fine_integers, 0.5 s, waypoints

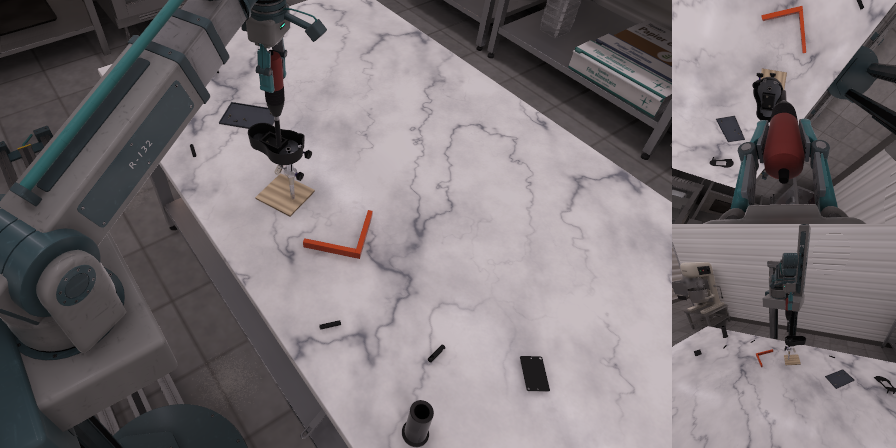R 528 218 379, -1 2 -100, -84 -55 0, 37. Base. Camera 141 -568 972, 36 54 -76, 83 -56 0
52779,21767,37906,-27523,14840,316,3698,0,0,0

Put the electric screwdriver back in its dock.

49712,-646,36091,-23581,20555,128,97,0,19,1
